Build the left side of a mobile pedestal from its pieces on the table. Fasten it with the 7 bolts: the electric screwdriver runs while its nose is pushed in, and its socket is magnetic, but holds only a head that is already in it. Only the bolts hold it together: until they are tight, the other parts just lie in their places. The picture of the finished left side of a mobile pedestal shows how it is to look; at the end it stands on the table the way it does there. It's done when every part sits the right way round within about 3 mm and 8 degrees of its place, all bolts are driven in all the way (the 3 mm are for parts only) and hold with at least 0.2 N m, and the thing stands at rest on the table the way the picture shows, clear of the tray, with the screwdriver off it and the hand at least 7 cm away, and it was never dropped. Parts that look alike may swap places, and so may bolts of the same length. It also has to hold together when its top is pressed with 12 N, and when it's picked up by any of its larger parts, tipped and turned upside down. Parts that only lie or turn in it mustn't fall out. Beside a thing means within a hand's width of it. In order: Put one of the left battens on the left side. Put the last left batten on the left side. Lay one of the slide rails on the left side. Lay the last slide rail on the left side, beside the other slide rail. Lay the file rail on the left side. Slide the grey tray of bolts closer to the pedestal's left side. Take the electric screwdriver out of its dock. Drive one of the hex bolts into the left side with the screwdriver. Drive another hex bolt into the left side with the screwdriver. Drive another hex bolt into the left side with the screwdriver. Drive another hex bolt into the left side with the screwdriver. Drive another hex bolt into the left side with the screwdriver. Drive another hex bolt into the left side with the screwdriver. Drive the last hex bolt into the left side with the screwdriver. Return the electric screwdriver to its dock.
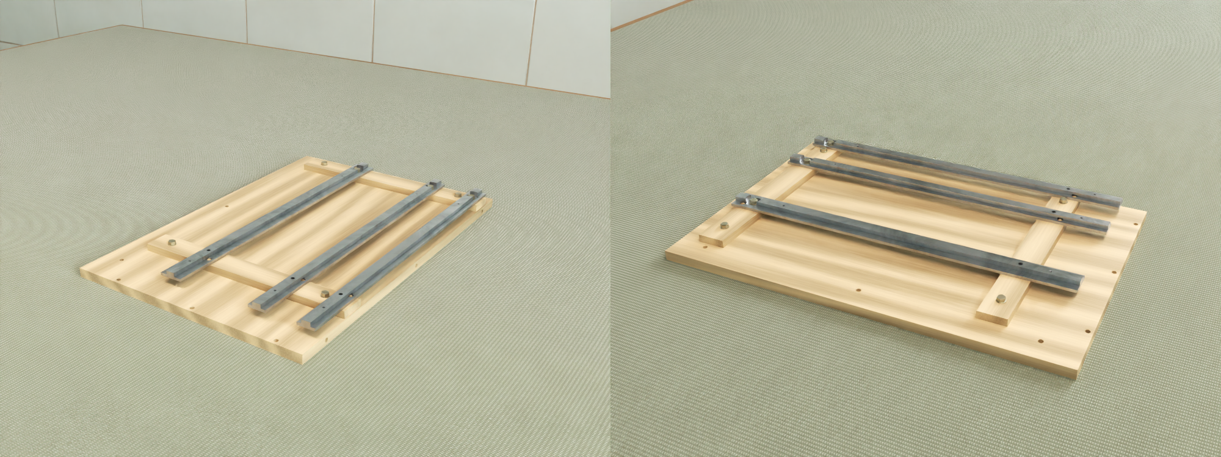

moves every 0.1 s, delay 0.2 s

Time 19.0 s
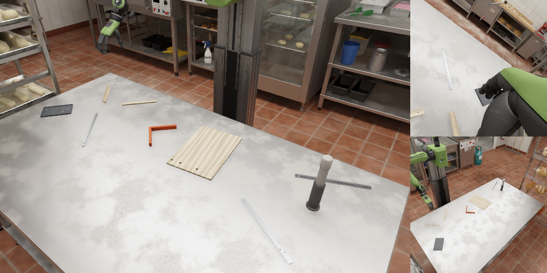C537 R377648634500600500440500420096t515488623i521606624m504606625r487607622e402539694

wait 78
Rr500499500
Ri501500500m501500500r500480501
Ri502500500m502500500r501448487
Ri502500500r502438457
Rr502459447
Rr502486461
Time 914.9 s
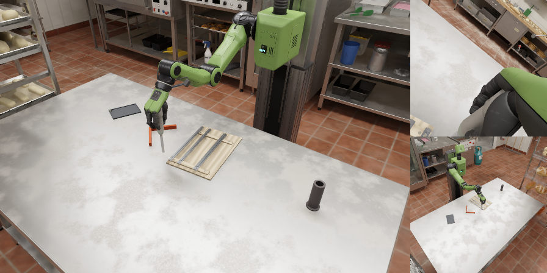C537 R446672495498600500443499418022t515520624i523557625m505557625r489544557e499654569

R458499531501512501500
R458499531501512501500
R459498533501512501500
R460498535501512501500
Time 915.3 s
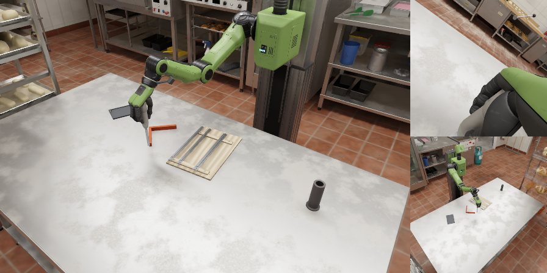C537 R429673507497600503430500429022t515520624i523557625m505557625r489544557e490652576

R461497536501511501500
R462497537501511501500
R464498539501512501500
R465500541500512501500
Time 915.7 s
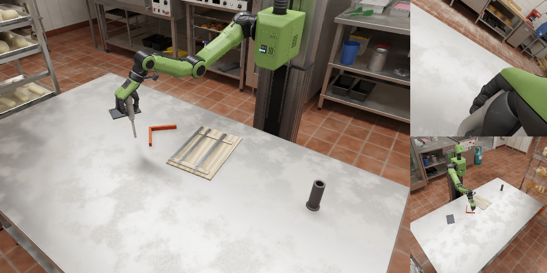C537 R412672522497600504419500442022t515520624i523557625m505557625r489544557e482649583

R466500541500512501500
R468500542500512501500
R469499542500512502500t498521495
R469500543500511502500
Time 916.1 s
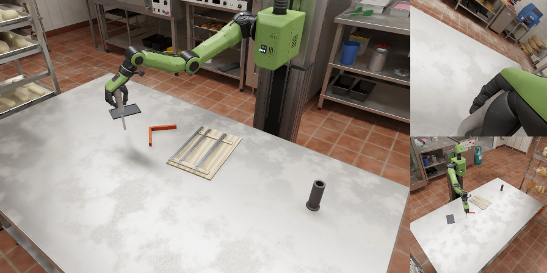C537 R398673539497600505410500457022t515520624i523557625m505557625r489544557e476647591

R471500543500511502500
R473499544500512502500
R475499545499512502500
R475499546499512502500
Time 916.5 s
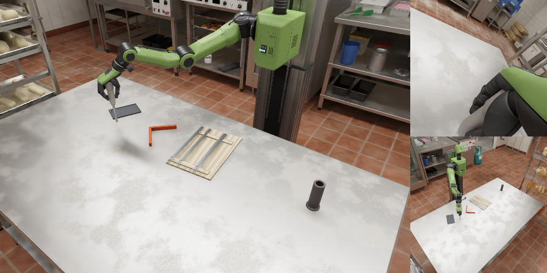C537 R385673556495600505404497472022t515520624i523557625m505557625r489544557e471645599

R477498545499512502500
R479498544499511502500
R483497538499510502500
R487497531499508502500
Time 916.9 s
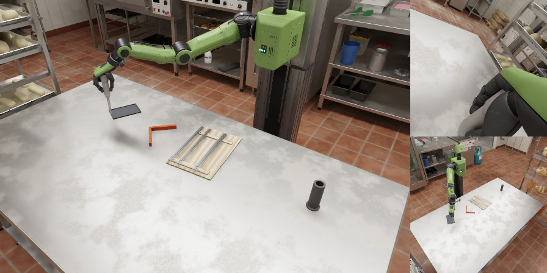C537 R375673575494600504401494489022t515520624i523557625m505557625r489544557e467642608

R491497522499505501500
R494498515500504501500
R496498510500503501500
R498500509500502501500
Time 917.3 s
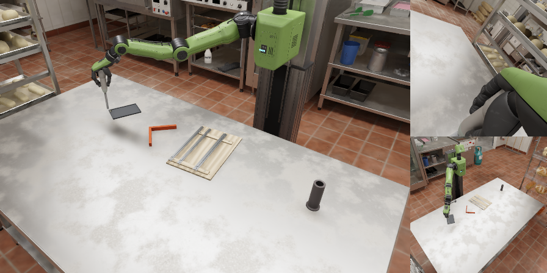C537 R370673585492600503400492498022t515520624i523557625m505557625r489544557e465641612

R499499505
hold
hold
hold
